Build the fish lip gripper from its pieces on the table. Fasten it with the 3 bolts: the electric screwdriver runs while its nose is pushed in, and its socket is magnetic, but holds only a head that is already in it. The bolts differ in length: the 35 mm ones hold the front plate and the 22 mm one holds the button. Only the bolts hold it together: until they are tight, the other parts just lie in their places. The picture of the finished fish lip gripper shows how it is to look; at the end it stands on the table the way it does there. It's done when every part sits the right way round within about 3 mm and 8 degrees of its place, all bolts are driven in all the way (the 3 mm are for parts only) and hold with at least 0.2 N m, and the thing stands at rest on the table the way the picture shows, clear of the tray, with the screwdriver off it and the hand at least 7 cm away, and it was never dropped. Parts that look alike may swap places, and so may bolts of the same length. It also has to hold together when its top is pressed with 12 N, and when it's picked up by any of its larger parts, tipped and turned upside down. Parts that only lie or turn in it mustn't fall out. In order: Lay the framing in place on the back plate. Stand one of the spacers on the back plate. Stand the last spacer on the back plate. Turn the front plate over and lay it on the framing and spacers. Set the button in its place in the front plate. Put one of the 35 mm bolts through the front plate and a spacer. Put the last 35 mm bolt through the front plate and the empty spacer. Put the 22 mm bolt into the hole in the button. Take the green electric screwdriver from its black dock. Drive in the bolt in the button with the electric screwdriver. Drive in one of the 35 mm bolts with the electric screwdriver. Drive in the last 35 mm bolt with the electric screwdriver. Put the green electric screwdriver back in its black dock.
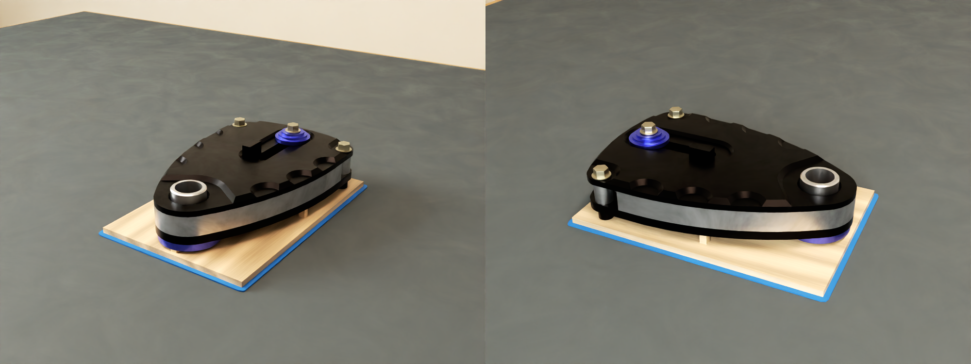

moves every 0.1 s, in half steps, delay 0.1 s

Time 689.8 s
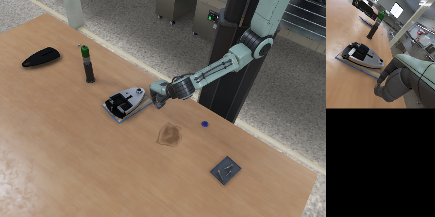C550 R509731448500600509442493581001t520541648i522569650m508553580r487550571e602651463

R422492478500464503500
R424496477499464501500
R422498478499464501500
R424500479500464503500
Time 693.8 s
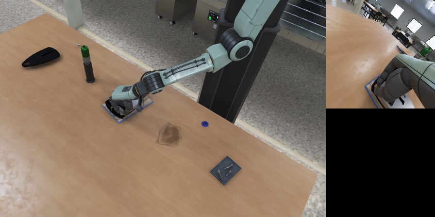C550 R472734438495600507408493537002t520540648i522569650m508553580r487550571e582648456

Rt501506499
hold
hold
hold
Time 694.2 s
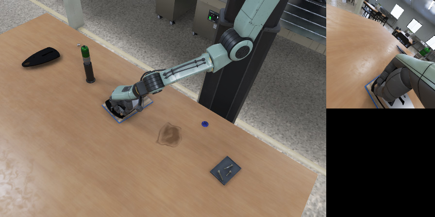C550 R472734438495600507408493537001t520541649i522569650m508553580r487550571e582648456

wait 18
R499500501
R497502503501500499500
R497504503501500496500
R499508501
R499510501500500497500
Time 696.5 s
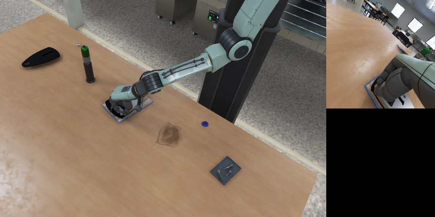C550 R472735439497600508407494537001t520541649i522569650m508553580r487550571e581648456

R499510501500500497500
R499510501
R500512503
R501508501
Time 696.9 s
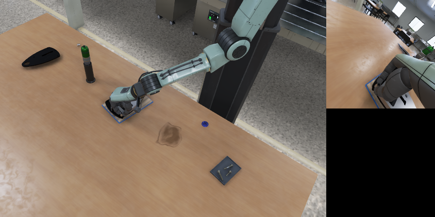C550 R472738439498600508407495537001t520541649i522569650m508553580r487550571e579647456

R501506501
hold
R500502500
Ri500495499
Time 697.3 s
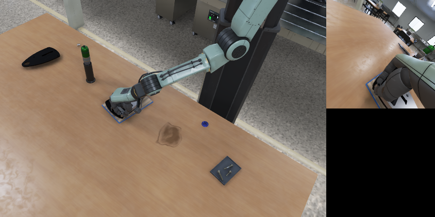C550 R472739439498600508407495537001t520541649i522569650m508553580r487550571e579647455

hold
R500500500
hold
hold
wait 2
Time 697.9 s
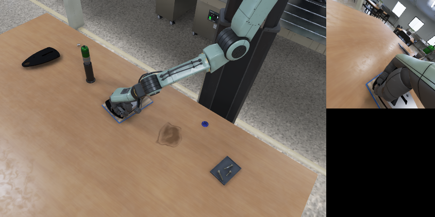C550 R472739439498600508407495537001t520541649i521570651m508553580r487550571e579647455

hold
hold
hold
hold
hold
hold
hold
hold
hold
hold
Ri501494498
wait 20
Rt500503499i500497499
Rt500501500i500499500
Rt500499500i500501500
hold
Rt500499500i500501500
Rt500499500i500501500
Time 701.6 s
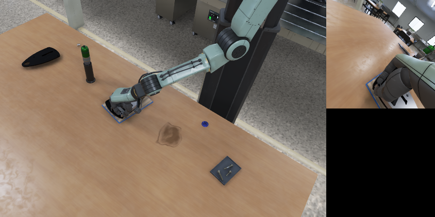C550 R472739439498600508407495537004t520539649i521571651m508553580r487550571e579647455

Rt500495500i499505500
Ri499506500m500499504r500499504
Rt500498500i499504500m500498505r500499506
Rm500498505r500499506
R500498500m500499504r500500504
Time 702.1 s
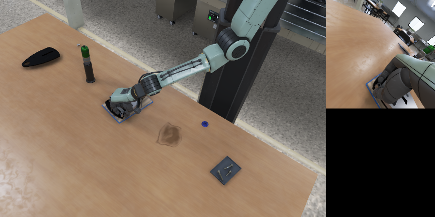C550 R472739439498600508407495537010t519535649i521576651m508551585r487549576e579647455

R500494500
R500486500m500501502
R500474500r500500501
R500466500m499501502
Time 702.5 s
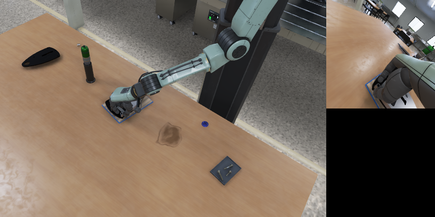C550 R472737439498600508407495537009t520536649i521576651m508551588r487549579e580648456

R501458499
R500460500m500501501
R500470500
R500482500
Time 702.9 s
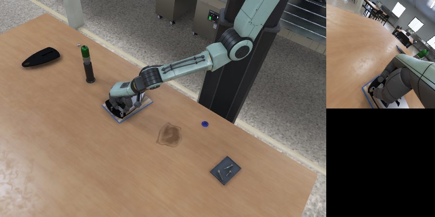C550 R472728439498600507407495537010t520536649i521576651m508552589r487549580e583648457

R500492500
R500498500
hold
hold
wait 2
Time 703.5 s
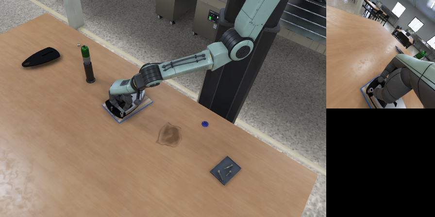C550 R472726439498600508407495537010t520536649i521576651m508552589r487549580e583648457

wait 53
Ri500501500
Rt500492502i499511502
Rt499475503i498528502
Rt500463501i499540499
Rt500463496i500532496
Rt501476496i501519496
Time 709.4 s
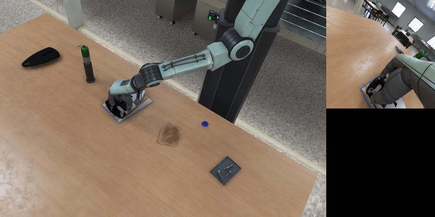C550 R472726439498600508407495537060t519504652i519613652m508553590r487549580e583648457

hold
Rt500496499
hold
hold
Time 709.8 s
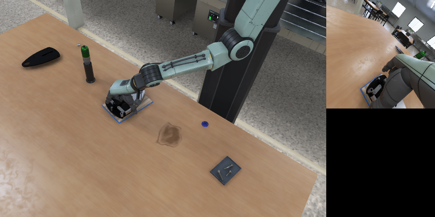C550 R472726439498600508407495537082t519487648i520624649m508553590r487549580e583648457

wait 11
B500500502
R503500494500498500500 B500500507
R506500486 B500500514
R509500477500496500500 B500500521
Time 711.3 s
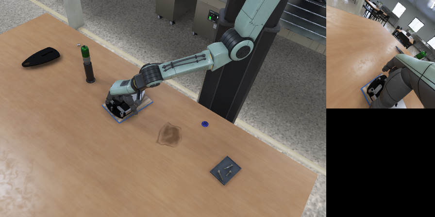C550 R473726436498600507407495535082t519487648i520624649m508553590r487549580e584648456

R510500473500494500500 B500500527
R512500475500494500500 B500500533
R513498476500494500500 B500500539
R513498476500494500500 B500500544
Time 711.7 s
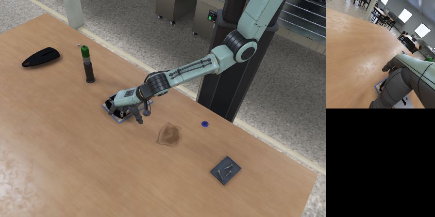C550 R480726419497600507403495523082t519487648i520624649m508553590r487549580e588648454

R513500479500494500500 B500500549
R511500480 B500500554
R513500482500496500500 B500500558
R511500486500496500500 B500500561
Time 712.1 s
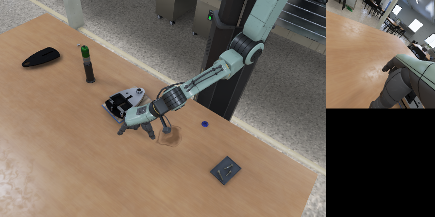C550 R495726396495600507400495504082t519487648i520624649m508553590r487549580e594649451

R511500489500496500500 B500500563
R510500490 B500500566
R509500492500498500500 B500500567
R506500494 B500500568
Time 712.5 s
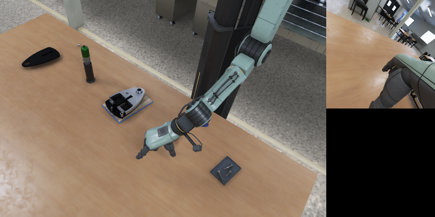C550 R517726374494600506402495482082t519487648i520624649m508553590r487549580e602649449

R504500499500498500500 B500500568
B500500567
R499500501 B500500565
R496500501 B500500563
